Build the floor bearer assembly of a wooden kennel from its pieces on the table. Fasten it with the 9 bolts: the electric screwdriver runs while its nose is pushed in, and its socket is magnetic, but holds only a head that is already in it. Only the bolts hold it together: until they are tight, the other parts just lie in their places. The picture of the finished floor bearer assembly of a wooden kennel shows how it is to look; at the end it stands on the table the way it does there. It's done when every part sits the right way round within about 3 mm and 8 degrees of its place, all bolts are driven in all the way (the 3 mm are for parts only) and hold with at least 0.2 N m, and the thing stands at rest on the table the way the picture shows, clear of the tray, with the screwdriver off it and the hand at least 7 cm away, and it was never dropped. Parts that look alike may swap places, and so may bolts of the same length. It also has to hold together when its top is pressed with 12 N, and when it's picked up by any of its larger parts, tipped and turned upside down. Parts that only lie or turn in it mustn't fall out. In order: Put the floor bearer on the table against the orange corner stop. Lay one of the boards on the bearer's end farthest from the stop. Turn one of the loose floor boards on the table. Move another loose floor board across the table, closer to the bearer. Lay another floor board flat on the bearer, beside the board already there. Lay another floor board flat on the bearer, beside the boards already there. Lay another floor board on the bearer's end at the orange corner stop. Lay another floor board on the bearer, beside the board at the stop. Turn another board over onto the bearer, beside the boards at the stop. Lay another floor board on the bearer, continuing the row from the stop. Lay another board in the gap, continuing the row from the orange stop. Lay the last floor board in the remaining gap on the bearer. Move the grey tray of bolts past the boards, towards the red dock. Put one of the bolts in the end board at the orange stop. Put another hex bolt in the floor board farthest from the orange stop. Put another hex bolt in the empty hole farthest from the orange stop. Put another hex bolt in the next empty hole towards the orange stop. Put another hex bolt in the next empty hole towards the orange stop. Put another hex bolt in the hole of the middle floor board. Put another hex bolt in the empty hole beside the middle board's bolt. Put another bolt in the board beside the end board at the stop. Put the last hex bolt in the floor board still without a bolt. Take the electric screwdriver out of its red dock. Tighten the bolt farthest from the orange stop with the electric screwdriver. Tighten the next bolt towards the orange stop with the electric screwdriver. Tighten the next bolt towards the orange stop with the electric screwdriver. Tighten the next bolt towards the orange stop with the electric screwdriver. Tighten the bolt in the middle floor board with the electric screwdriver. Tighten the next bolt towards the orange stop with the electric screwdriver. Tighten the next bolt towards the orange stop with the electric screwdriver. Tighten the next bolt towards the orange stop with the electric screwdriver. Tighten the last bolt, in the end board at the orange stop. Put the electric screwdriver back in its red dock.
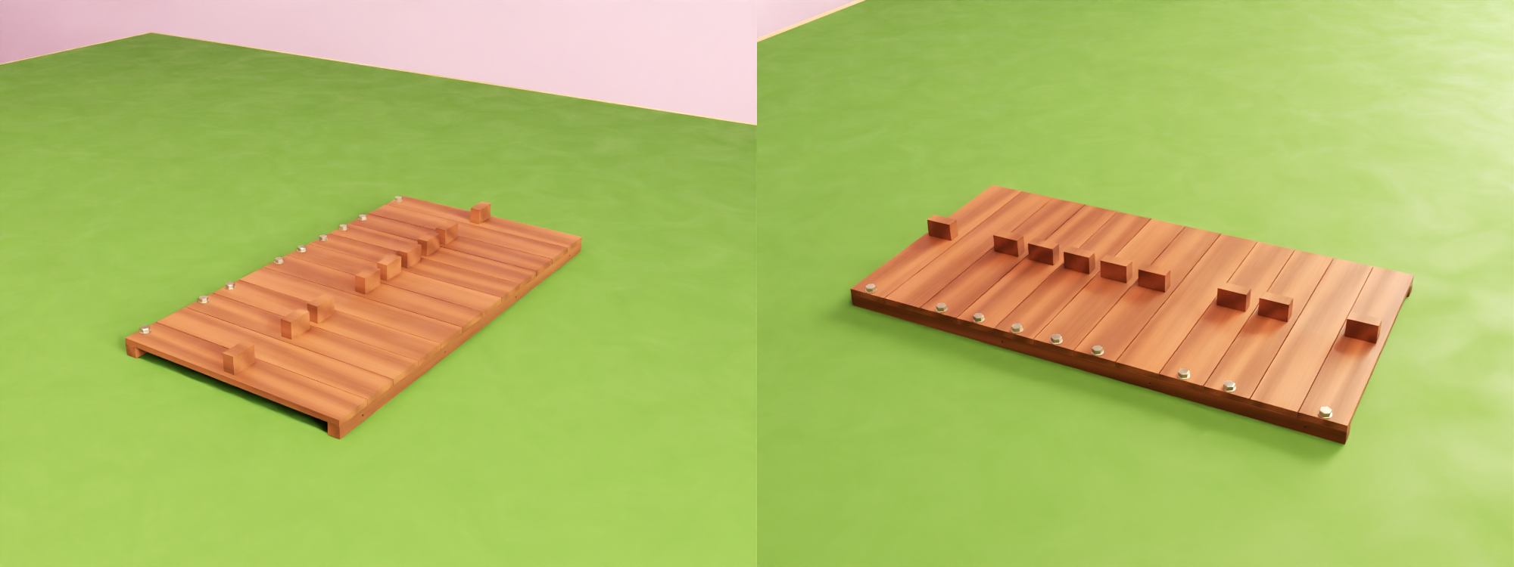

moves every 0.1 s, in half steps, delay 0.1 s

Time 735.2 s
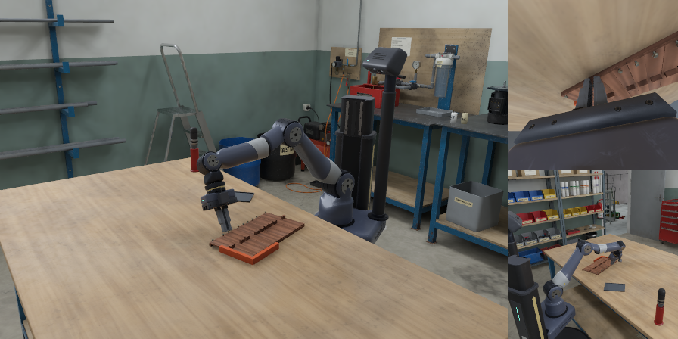C517 R478662590527588460582500557006e531594659

hold
hold
hold
hold
hold
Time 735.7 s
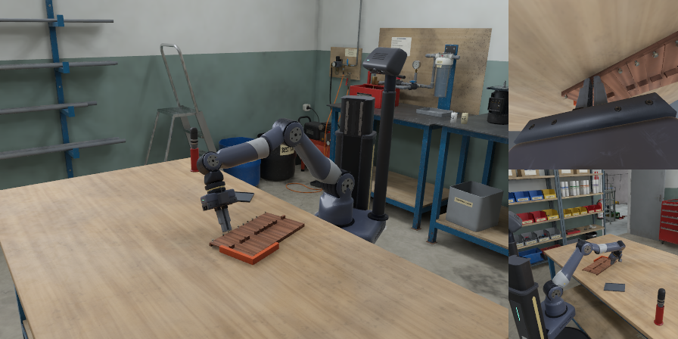C517 R478662590527588460582500557006e531594659

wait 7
R502500502
R502502502
hold
R502500502500500500505
hold
